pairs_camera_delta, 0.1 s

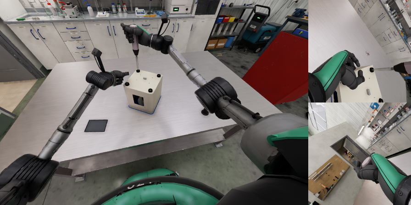R -155 -323 473, -92 25 -30, -37 -82 44, 0, tips 36 65 102, 20 37 70, 6 35 70, -9 30 68, -21 28 67. L -156 -163 583, 67 -29 69, 74 11 -67, 4, tips 18 -33 106, 18 -60 108, 6 -44 74, -10 -41 65, -22 -39 60. Base. Camera 574, 2 -64 -77

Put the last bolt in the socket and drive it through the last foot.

R: position x=+0 y=+2 z=+1 rotation rx=+0.2 ry=+0.3 rz=-0.2 thumb thumb_x=-2 thumb_y=+7 thumb_z=-3 index index_x=+1 index_y=+6 index_z=-17 middle middle_x=-1 middle_y=+8 middle_z=-14 ring ring_x=-1 ring_y=+11 ring_z=-17 little little_x=-1 little_y=+13 little_z=-19 | L: position x=+0 y=+0 z=-1 grip=+1 thumb thumb_x=+0 thumb_y=+0 thumb_z=+0 index index_x=+0 index_y=+0 index_z=+0 middle middle_x=+0 middle_y=+0 middle_z=+0 ring ring_x=+0 ring_y=+0 ring_z=+0 little little_x=+0 little_y=+0 little_z=+0 | base forward=+0 left=+0 turn_left=+0.0
